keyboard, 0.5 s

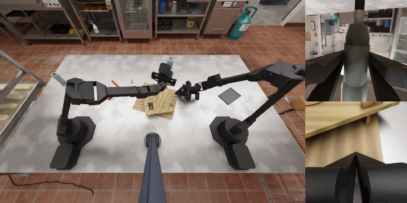R 179 633 437, -73 67 17, 23 1 97, 0. L 103 468 499, 42 16 89, -90 -1 43, 29. Head 0 60. Camera 1412, 0 87 50, 100 0 0

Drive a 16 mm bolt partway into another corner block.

L> a1 f3 x10
